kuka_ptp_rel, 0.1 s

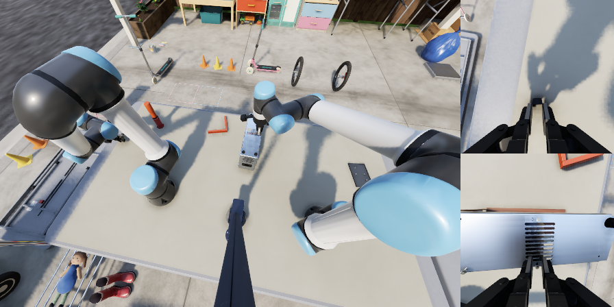R joints 34 5 109 117 98 126, 424 -51 196, 13 -9 -99, 99 -3 13, 14. L joints -79 11 134 150 78 -68, 324 799 35, 23 4 -97, 18 -98 0, 15. Camera -95 12 846, 48 9 -87, 18 -98 0

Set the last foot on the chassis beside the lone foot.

L: PTP_REL {A1 -0.18, A2 0.40, A3 0.17, A4 0.60, A5 -0.21, A6 -0.37}
L: GRIP(0.0)
